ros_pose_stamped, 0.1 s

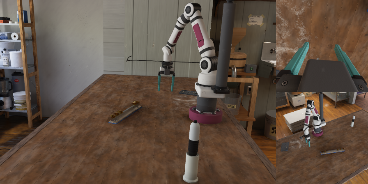R 211 -248 90, 1 -3 -100, 100 4 1, 70. Camera 251 1308 470, 8 -96 -25, -100 -9 2
pose: {position: {x: 0.2112, y: -0.2478, z: 0.0904}, orientation: {x: 0.692, y: 0.722, z: -0.006, w: 0.014}}
gripper: {position: 0.0701}

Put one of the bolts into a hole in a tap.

pose: {position: {x: 0.1790, y: -0.2958, z: 0.0882}, orientation: {x: 0.747, y: 0.665, z: -0.011, w: 0.010}}
